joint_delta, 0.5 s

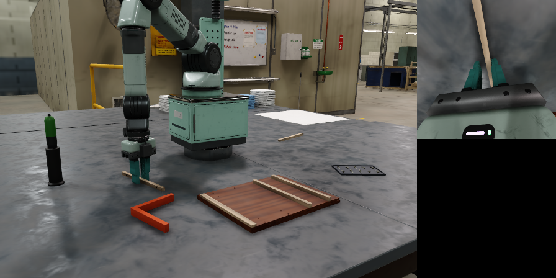R joints 62 55 3 123 -38 3 -39, 185 -349 16, -1 1 -100, -28 96 1, 25. Camera 1164 -663 371, -85 48 -22, 50 87 0

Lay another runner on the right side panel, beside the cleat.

R527491527482499535489500
